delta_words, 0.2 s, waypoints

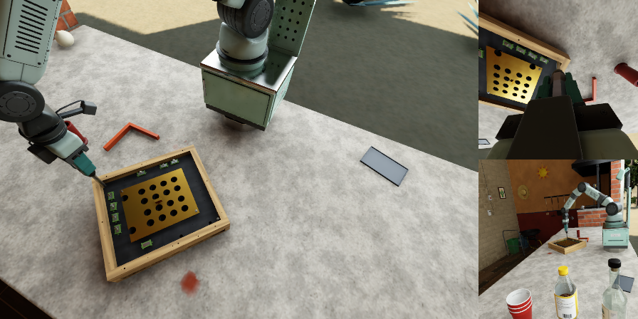R -358 482 279, 0 100 -1, -88 0 47, 29. Camera 644, 5 84 54, 100 -6 0

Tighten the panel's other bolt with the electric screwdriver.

R right 1 down 4 away 1 tipaway 0 close 29
